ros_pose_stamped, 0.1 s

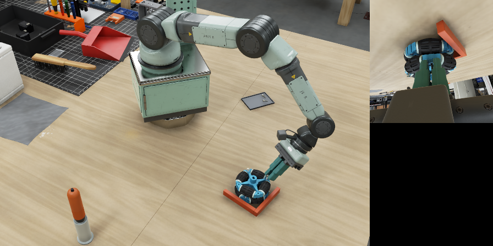R 465 216 68, 8 -64 -76, 99 13 -1, 8. Camera 1254 -290 1082, -72 20 -66, 27 96 0
pose: {position: {x: 0.4652, y: 0.2162, z: 0.0682}, orientation: {x: 0.617, y: 0.707, z: -0.232, w: 0.256}}
gripper: {position: 0.0083}

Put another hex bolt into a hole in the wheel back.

pose: {position: {x: 0.4661, y: 0.2160, z: 0.0672}, orientation: {x: 0.617, y: 0.707, z: -0.232, w: 0.256}}
gripper: {position: 0.0055}
